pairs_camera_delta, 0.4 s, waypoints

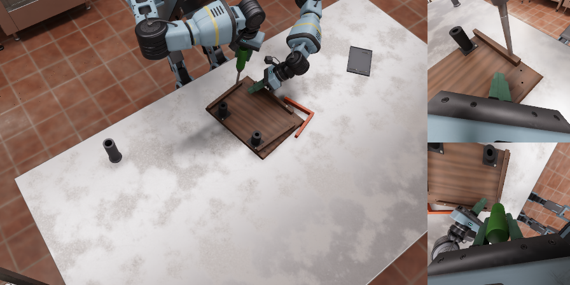R 104 -313 1305, -5 41 91, -93 -36 11, 33. L 150 -210 1452, -78 41 46, 11 -64 76, 0. Base. Camera 1961, 1 -48 -88

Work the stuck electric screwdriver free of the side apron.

R: position x=-2 y=+6 z=+10 rotation rx=-0.3 ry=-1.1 rz=+0.6 grip=-10 | L: position x=+1 y=+7 z=+23 rotation rx=+1.6 ry=+2.0 rz=-0.8 grip=+1 | base forward=+0 left=+0 turn_left=+0.0
